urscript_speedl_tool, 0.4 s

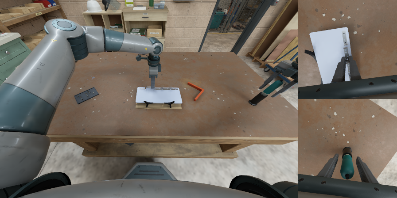R 715 437 424, 0 100 0, 33 0 -95, 62. L 25 477 516, 0 100 0, 2 0 100, 13. Base. Camera 555, 0 77 64, 100 0 0

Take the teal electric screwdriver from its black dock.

speedl(in_tool([-0.002, 0.002, -0.002, 0.00, 0.00, 0.00]), a=5) # right
rq_move(229) # right
speedl(in_tool([0.001, 0.002, 0.014, 0.00, 0.00, 0.00]), a=5) # left
rq_move(235) # left
set_base([0.000, 0.000, 0.000])
